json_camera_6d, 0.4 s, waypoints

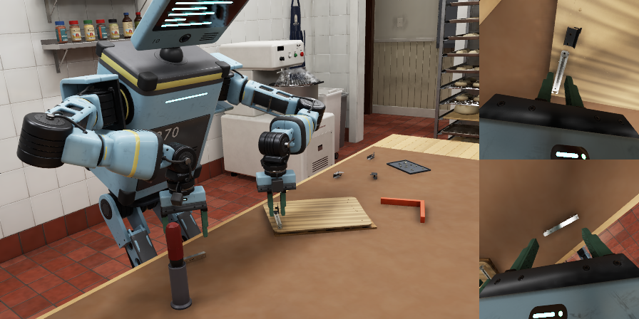R -137 195 1174, 6 96 29, -97 13 -20, 85. L 112 155 1352, 6 96 28, 100 -8 3, 23. Base. Camera 1352, -6 -96 -29
{"right": {"position": [-0.137, 0.195, 1.174], "rotation": [0.228, 0.267, -0.936, -0.972, 0.126, -0.200], "gripper": 0.085}, "left": {"position": [0.112, 0.155, 1.352], "rotation": [-0.054, -0.281, 0.958, 0.996, -0.078, 0.033], "gripper": 0.023}, "base": [0.000, 0.000, 0.000]}

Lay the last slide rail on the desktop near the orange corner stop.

{"right": {"position": [-0.127, 0.200, 1.182], "rotation": [0.819, 0.118, -0.562, -0.570, 0.275, -0.774], "gripper": 0.060}, "left": {"position": [0.112, 0.155, 1.352], "rotation": [-0.053, -0.281, 0.958, 0.996, -0.078, 0.032], "gripper": 0.023}, "base": [0.000, 0.000, 0.000]}
